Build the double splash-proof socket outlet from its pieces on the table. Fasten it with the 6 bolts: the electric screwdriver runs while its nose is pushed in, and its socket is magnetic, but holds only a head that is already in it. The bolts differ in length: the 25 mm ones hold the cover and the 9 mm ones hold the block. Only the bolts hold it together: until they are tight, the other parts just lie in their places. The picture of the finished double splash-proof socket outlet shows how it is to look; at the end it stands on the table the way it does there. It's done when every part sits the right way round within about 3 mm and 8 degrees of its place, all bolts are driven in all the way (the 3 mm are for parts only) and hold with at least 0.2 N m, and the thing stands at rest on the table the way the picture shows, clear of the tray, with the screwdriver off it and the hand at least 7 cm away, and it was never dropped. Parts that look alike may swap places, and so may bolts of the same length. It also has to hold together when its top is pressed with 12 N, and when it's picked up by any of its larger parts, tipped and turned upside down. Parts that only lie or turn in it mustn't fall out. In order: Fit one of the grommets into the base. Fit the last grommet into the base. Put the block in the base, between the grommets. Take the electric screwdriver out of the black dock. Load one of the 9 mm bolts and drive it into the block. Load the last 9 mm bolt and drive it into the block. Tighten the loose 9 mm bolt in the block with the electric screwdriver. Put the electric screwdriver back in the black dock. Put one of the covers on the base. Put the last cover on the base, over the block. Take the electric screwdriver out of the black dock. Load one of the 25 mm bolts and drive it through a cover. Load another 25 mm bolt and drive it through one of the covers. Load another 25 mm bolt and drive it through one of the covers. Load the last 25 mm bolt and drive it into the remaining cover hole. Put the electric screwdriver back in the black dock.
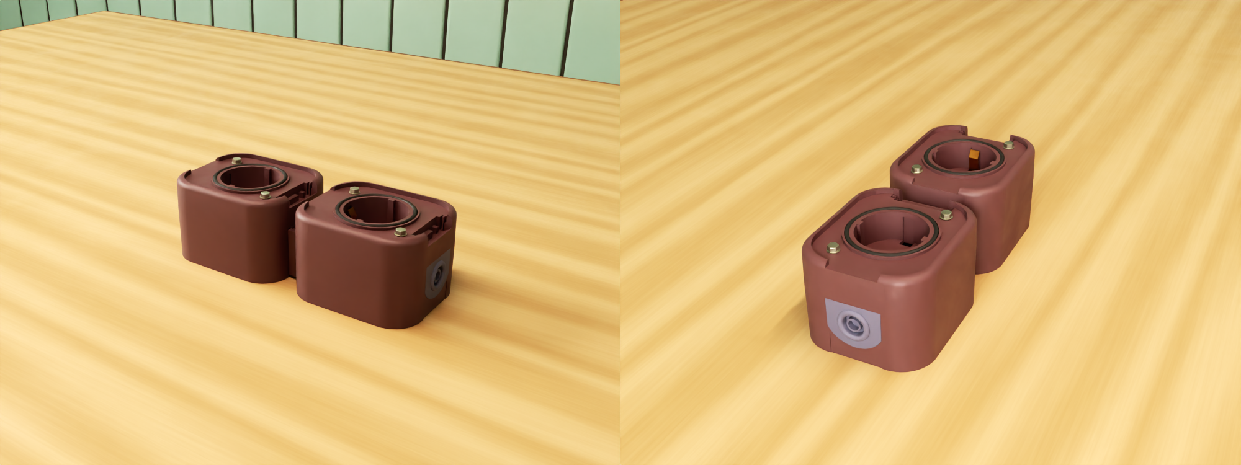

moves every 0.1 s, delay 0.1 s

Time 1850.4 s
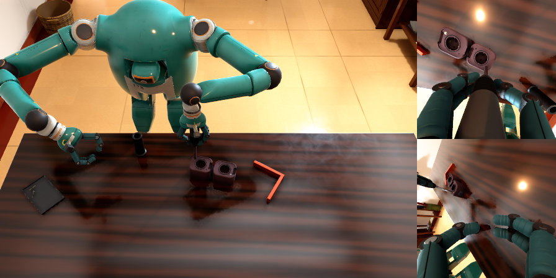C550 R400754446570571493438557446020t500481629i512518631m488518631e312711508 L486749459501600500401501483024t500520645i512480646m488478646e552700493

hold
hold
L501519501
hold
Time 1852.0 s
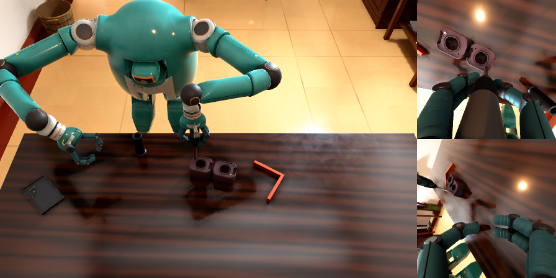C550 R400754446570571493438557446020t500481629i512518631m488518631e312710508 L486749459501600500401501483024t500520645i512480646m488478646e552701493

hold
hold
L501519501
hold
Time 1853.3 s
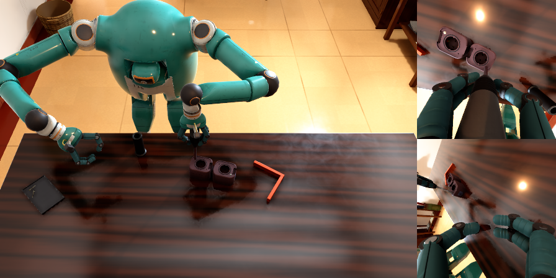C550 R400754446570571493438557446020t500481629i512518631m488518631e311711508 L486750460501600500401501483024t500520644i512480646m488478646e551709492

L502506501
L502504501e502492502
L501504501
hold
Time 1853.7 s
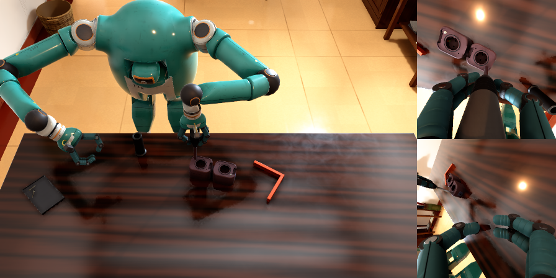C550 R400754446570571493438557446020t500481629i512518631m488518631e311710508 L487749460501600501401501483024t500520645i512480647m488478646e551706492

hold
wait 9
L501503500
L501499500e500495500
L504498500501500502500
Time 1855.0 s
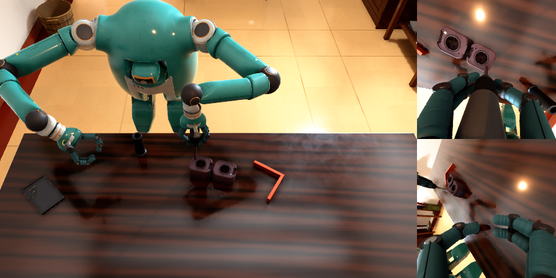C550 R400754446570571493438557446020t500481629i512518631m488518631e311710508 L487749460501600500401501483024t500520645i512480647m488478646e551705492

L508500500501500506500
L513501500502500510500
L517502500502500514500
L520503499502500516500
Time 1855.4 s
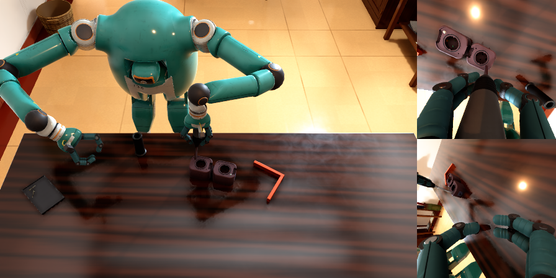C550 R400754446570571493438557446020t500481629i512518631m488518631e312710508 L489748459492600502402493483024t500520645i512480647m488478646e556704497

L521504499502501517500
L519505499502501516500
L516504499502500514500e514496523
L512503499501500510500
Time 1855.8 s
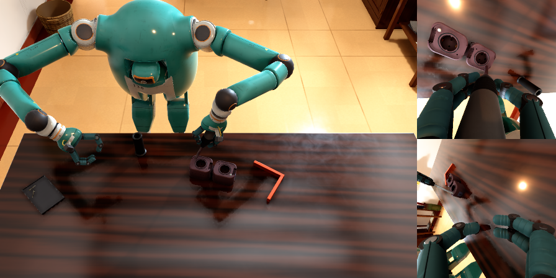C550 R400754446570571493438557446020t500481629i512518631m488518631e311710508 L497750459468595504406469483024t500520645i512480647m488478646e566704511

L507500499500500505500
L503497500500500502500
L501495500
L500495500
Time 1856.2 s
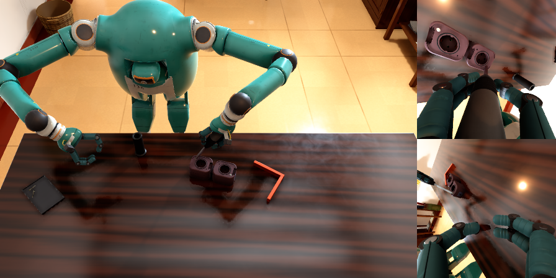C550 R400754446570571493438557446020t500481629i512518631m488518631e311710508 L500750459458591505410459483024t500520645i512480647m488478647e569702516

hold
hold
hold
hold
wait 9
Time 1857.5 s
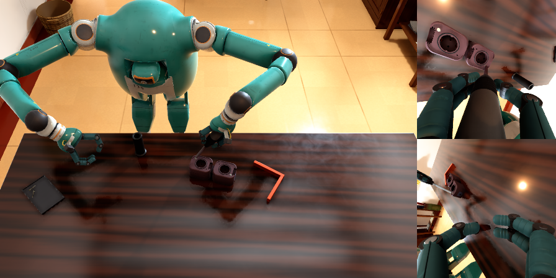C550 R400754446570571493438557446020t500481629i512518631m488518631e311710508 L500749459458591505410460483024t500520645i512480647m488478647e569702516

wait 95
Lt500481492
hold
hold
hold
hold
hold
hold
hold
hold
hold
hold
hold
hold
hold
hold
hold
hold
hold
hold
hold
hold
hold
hold
hold
hold
hold
hold
hold
hold
hold
hold
hold
hold
hold
hold
hold
hold
hold
hold
hold
hold
hold
hold
hold
hold
hold
hold
hold
hold
hold
hold
hold
hold
hold
hold
hold
hold
hold
hold
hold
hold
hold
hold
hold
hold
hold
hold
hold
hold
hold
hold
hold
hold
hold
hold
hold
hold
hold
hold
hold
hold
R499499500501501501500t500501500i500499500m500499500 L500494501
R497495499505504504500 L500484502499499501500
R490492498509509509500 L500479502
R476492496515515514500t500504499i500497499m500497499 L500486501
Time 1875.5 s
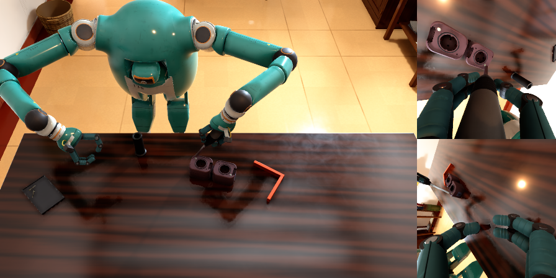C550 R399753446568573494435557450019t500481629i512517631m488518631e312709507 L500746459457590504411459482024t500520645i512480647m488478647e569701516

R464495494518518517500t500507497i500495498m500494498 L500495501
R457501491516518517500t500510495i500492496m500492496
R454508491513517516500i500494497
R454513493511516515500t500507497i500494498m500494497e500490499 L500499500
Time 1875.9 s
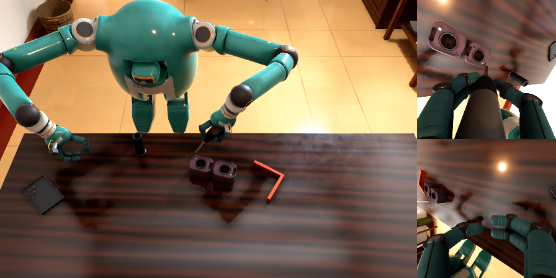C550 R384752443549587498414547481008t500488627i512513629m488513629e313701506 L500743459457590504411459482024t500520645i512480647m488478647e569699517

R455516494509514514500t500503500i500497500m500497500
R455519494508514513500t500504500i500496500m500496500
R456520493507515513500t500501501i500498501m500498501
R456523493506515514500t500495504i500503503m500503503
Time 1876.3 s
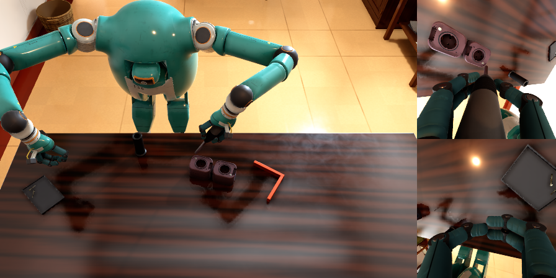C550 R364759440530595503405529509000t500494625i512508627m488507627e312699505 L500743459457590504411458482024t500520645i512480647m488478647e569700516

R456523492505515515500
R458525493505516515500
R461529495504518516500
R466533495503519518500t500499501
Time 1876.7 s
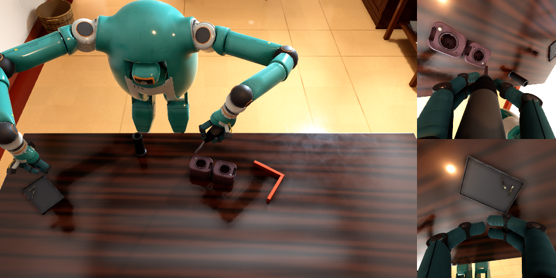C550 R344769437510599507406507533003t500489629i512510630m488510630e314701503 L500743459457590504411458482024t500520645i512480647m488478647e569700516

R474532495502518518500
R486524496501515514500
R494515498500510510500
R498506500
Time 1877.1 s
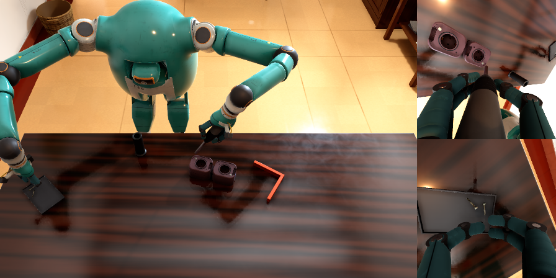C550 R332782436488599511419484557005t500488629i512510630m488510630e318706499 L500743459457590504411459482024t500520645i512480647m488478647e569700516

hold
hold
hold
hold
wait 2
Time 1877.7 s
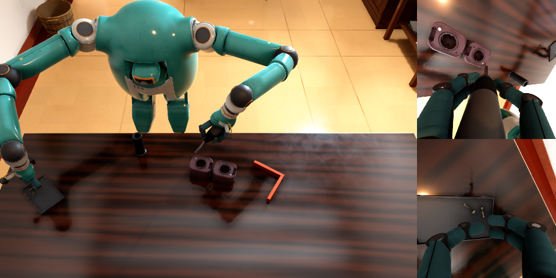C550 R331784436485598511422481559005t500488630i512510630m488510630e319707498 L500743459457590504411458482024t500520645i512480647m488478647e569700516

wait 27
R500501500
R500504500
R501507500
R501511500
R501514500
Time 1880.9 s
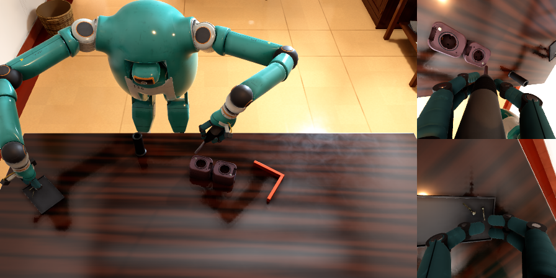C550 R332786436485598512422481559005t500488630i512510630m488510630e319708498 L500743459457590504411458482024t500520645i512480647m488478647e569700516

R501512500
R500508501
R500504501
hold
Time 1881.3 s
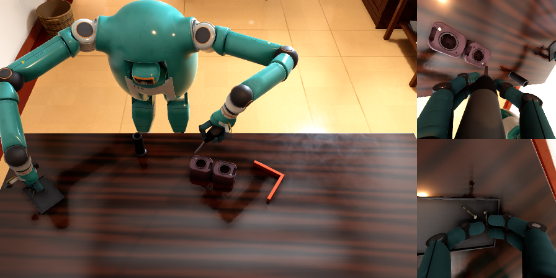C550 R332791436485598512422481559005t500488630i512510630m488510630e320710497 L500743459457590504411458482024t500520645i512480647m488478647e569700516

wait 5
R500501500
hold
R500502500
hold
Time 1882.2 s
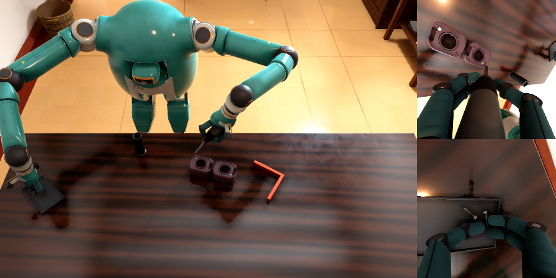C550 R332791436485598511422481559005t500488629i512510630m488510630e320710497 L500743459457590504411458482024t500520645i512480647m488478647e569700516

R499502500
Rt500502501i500498501m500498501
Rt500504501i500496501m500496501
Ri500495500m500495500
Rt500504501i500495500m500495500
Rt500501499i500498499m500498499
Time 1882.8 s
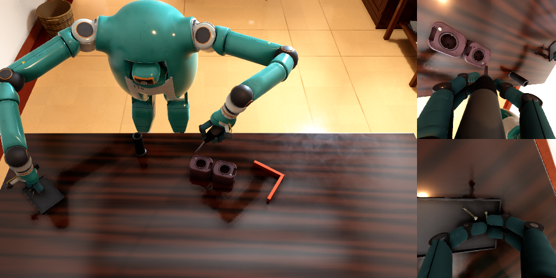C550 R332791435485598511422481559000t500492629i512507631m488507631e320711497 L500743459457590504411458482024t500520645i512480647m488478647e569700516

Rt500503498i500497498m500497498
Rt500504497i500496497m500496497
Rt500502499i500498499m500498499
hold
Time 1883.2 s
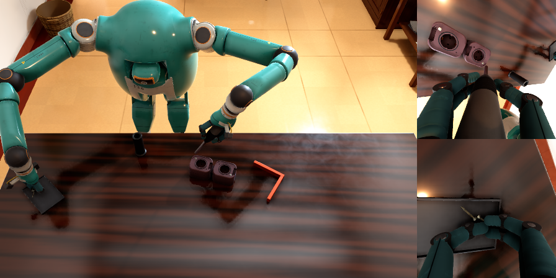C550 R332792436485598511422481559000t500494628i512504629m488504630e320711497 L500743459457590504411458482024t500520645i512480647m488478647e569700516

hold
hold
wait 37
R500500500 L500498500
R500498500 L498493499499501501500
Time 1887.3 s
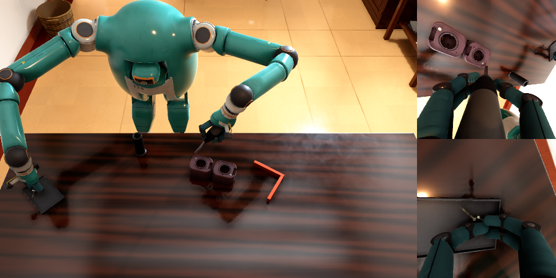C550 R332792436485598511422481559000t500495628i512504630m488504630e320711497 L500743459457590504411458482024t500520645i512480647m488478647e569700516

R501492500500499500500 L493487497499502503500
R504480501500498498500 L483481494499502505500
R509469502500494495500 L474479492499503507500
R519465504499484487500 L467481490499503507500
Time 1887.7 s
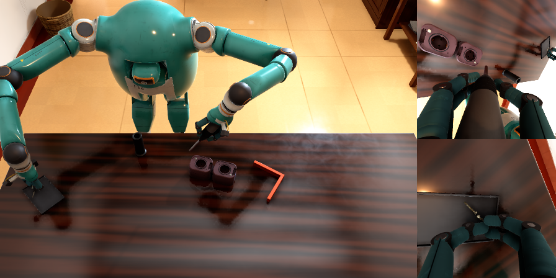C550 R333785436487598511420483557000t500495628i512504630m488504630e319709498 L495736457452588504413453485024t500520645i512480647m488478647e568700514

R529467506497475478500 L462484489499503506500
R537473507496473476500 L460487489499502506500e481506474
R542478508494474477500 L460490489499502505500
R545484508492476479500 L461491488499502505500
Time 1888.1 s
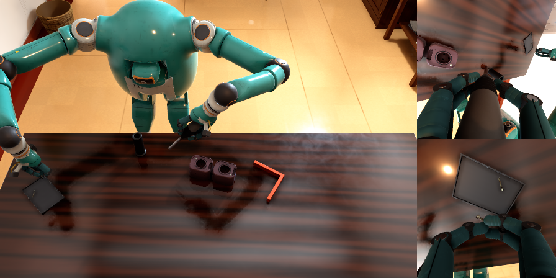C550 R348772438513599505404512525000t500494628i512504630m488504630e314703504 L478730453444583505417445490024t500520645i512480647m488478647e561704503

R546489509491477481500 L460492488499502505500
R548490508489478482500 L458491488498502505500
R549493508488479482500 L458493488498501505500
R550494509487480482500 L458494488499501505500
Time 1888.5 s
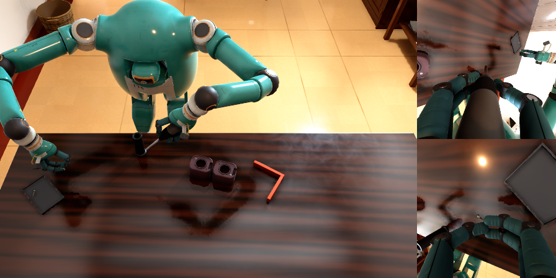C550 R369767442539592500409539488000t500495628i512504630m488504630e311704507 L460727447438579506421439493024t500520645i512480647m488478647e550706492

R549494508485481482500 L458494488499502505500
R546495508484482483500 L459495489498502505500
R541497507484483484500 L464495490498501505500
R530498505487488487500 L474496492499501504500
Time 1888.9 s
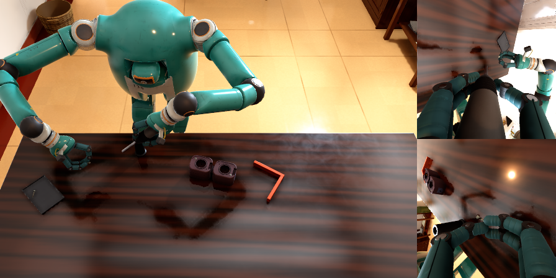C550 R391764445562578495429553453000t500495628i512504630m488504630e311710509 L441725442433574506426433497024t500520645i512480647m488478647e537709482

R519499503491493492500 L484498495
R509500502495496496500 L493498498
L498499500
R500500500
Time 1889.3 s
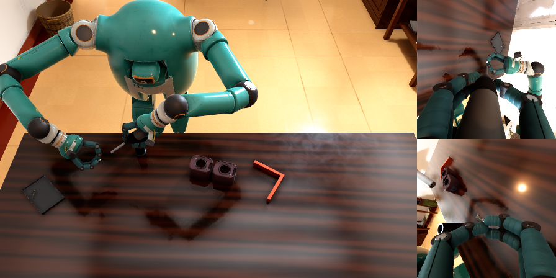C550 R398763446571571493441553440000t500495628i512504630m488504630e312716509 L435724440431572506428431497024t500520645i512480647m488478647e531709479

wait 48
Lm500515496
hold
L499501500499501500500
R499501500 L496503500497503500500m500515495
R498502500501501501500 L492506500495505501500
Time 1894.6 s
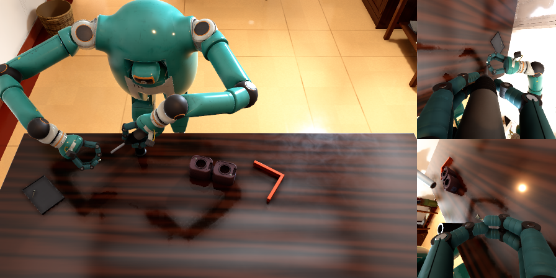C550 R398763446571571493441554440000t500495628i512504630m488504630e312716509 L435724440431572506428431498024t500520645i512480647m488477647e530709479

R497503500 L489509501494506501500
R497503500501501501500 L488512501493507500500
R497503501 L487512502492508500500
R498502501501501500500 L489509502493507500500
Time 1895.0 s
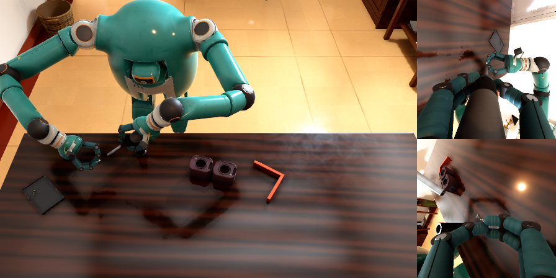C550 R397765446570571493439554441000t500495628i512504630m488504630e312716510 L430729441431572506429431511024t500520645i512480647m488477647e528712478

R499502500 L492506501495505500500
hold
L499500500499501500500
R500500500500500501500
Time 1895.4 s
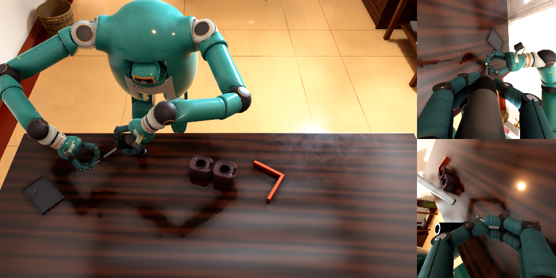C550 R396765446570571493439554442000t500495628i512504630m488504630e311716510 L427732441431572506430432521024t500520645i512480647m488477647e525714478

hold
hold
hold
hold
hold
hold
hold
hold
hold
hold
hold
hold
hold
hold
hold
hold
hold
hold
hold
hold
Lm500516495
hold
hold
hold
hold
hold
hold
hold
hold
hold
hold
hold
hold
hold
hold
Li500514495
hold
hold
hold
hold
hold
hold
hold
hold
hold
hold
Lm500516494
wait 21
R501498500
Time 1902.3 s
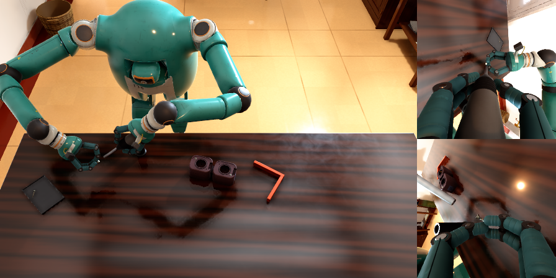C550 R396765446569572493438554442000t500495628i512504630m488504630e311716510 L426732441431572506430432522024t500520645i512480647m488478647e525714478

R502497500
R505494500
R507492500500500499500
R508491500
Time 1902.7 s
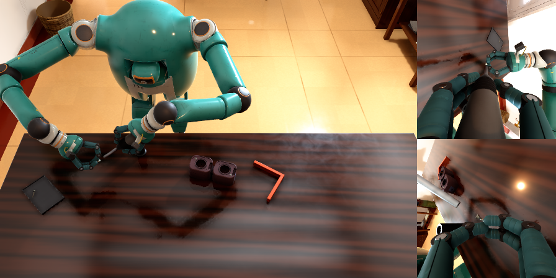C550 R398764446569572493438554442000t500495628i512504630m488504630e312715509 L426732441431572506430432522024t500520645i512480647m488478647e525714478

R509491500
R508493500
R505496500
hold
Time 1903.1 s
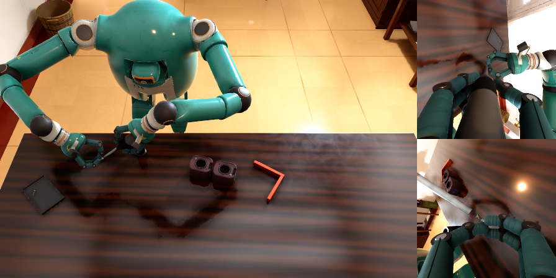C550 R401760446570571493439554443000t500495628i512504630m488504630e313715507 L427732441431572506430432522024t500520645i512480647m488478647e525714478

R500499500
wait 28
R501500500
R502499500
R502498500
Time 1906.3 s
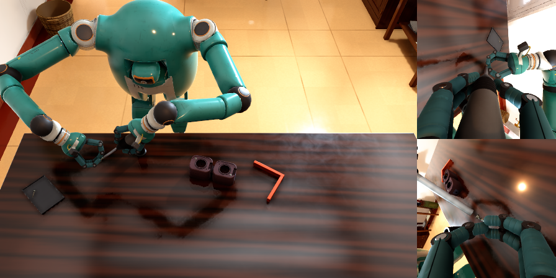C550 R402760446570571493439554443000t500495628i512504630m488504630e313715507 L426732441431572506430432522024t500520645i512480647m488478647e525714478

R502498500
R502498500
R502498500
R502498500
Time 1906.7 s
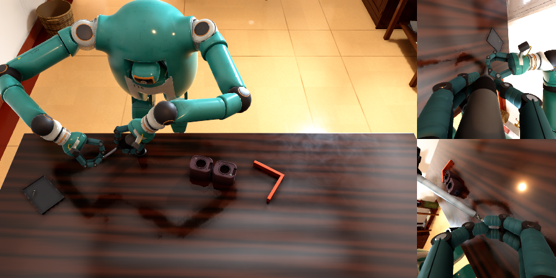C550 R402759445570571493439554443000t500495628i512504630m488504630e313714507 L426732441431572506430432522024t500520645i512480647m488478647e525714478

R502499500 L500499500501499500500
R501499500 L500500500504496500500
R501499500 L500500500506493499500
R501498500 L501499500502498500500
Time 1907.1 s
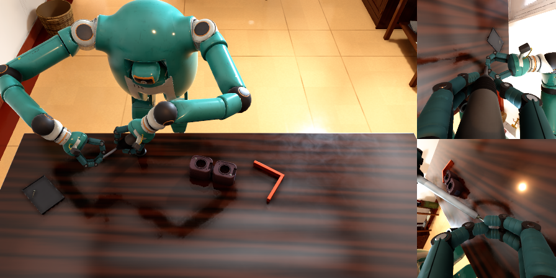C550 R403759445570572493439554443000t500495628i512504630m488504630e314714506 L426732441431572506430431516024t500520645i512480647m488478647e525714478

L500499500495506501500
R501499500 L500500500491509500500
L500499500491509500500
L500499500497503500500
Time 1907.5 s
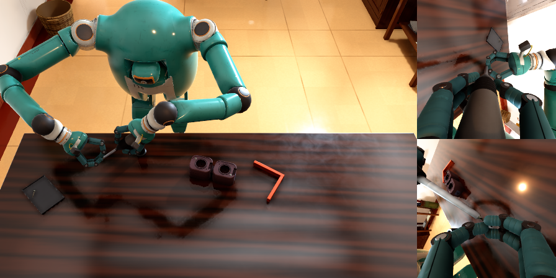C550 R403758445570571493439554443000t500495628i512504630m488504630e314714506 L427732441431572506431432527024t500520645i512480647m488478647e525714478

R500499500 L500499500505495500500
L500499500506494500500
hold
hold
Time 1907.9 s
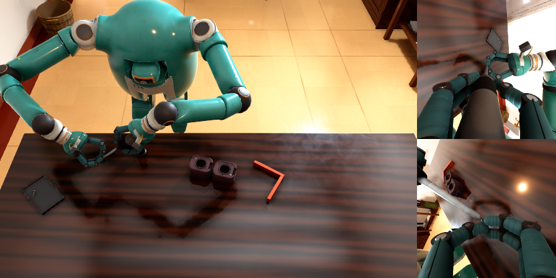C550 R403758445570571493439554443000t500495628i512504630m488504630e314714506 L426732441431572506431431522024t500520645i512480647m488477647e525714478

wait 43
Lm500517494
hold
hold
hold
hold
hold
hold
hold
hold
hold
hold
hold
hold
hold
hold
hold
hold
hold
hold
hold
hold
hold
Lt500482493
hold
hold
hold
hold
hold
hold
hold
hold
hold
hold
hold
hold
hold
hold
hold
hold
hold
hold
hold
hold
hold
hold
hold
hold
hold
hold
hold
hold
hold
hold
hold
hold
hold
R500501501
Rt500499500i500501500m500501500
Rt500493501i500508501m500508501
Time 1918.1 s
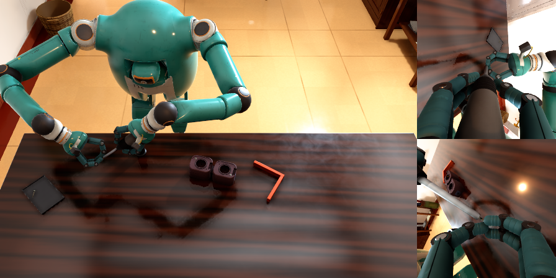C550 R403758445570571493439554443000t500495628i512504630m488504630e314714506 L426732441431572506431431522024t500520645i512480647m488477647e525714478

R500500500t500488502i500513501m500513501
Rt500488501i500512501m500512501
Rm500508500
hold
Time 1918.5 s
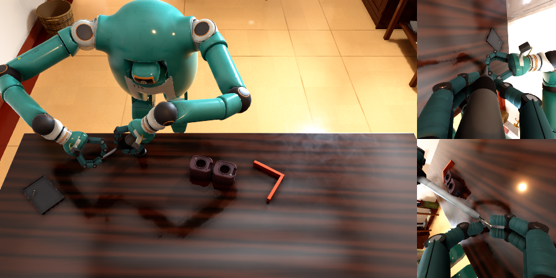C550 R403758445570571493439554443013t500485630i512514631m488514631e314714506 L426732441431572506431431522024t500520645i512480647m488477647e525714478

hold
hold
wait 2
R497497500
R493493501
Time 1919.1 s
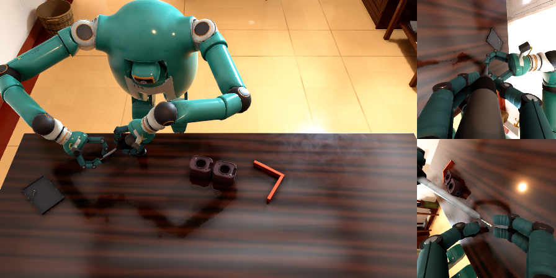C550 R403758445570571493439554443020t500481630i512518631m488518630e314714506 L426732441430572506431431522024t500520645i512480647m488477647e525714478

R491491501
R491491501
R494494500 L506499501500499498500
L514499503501499495500
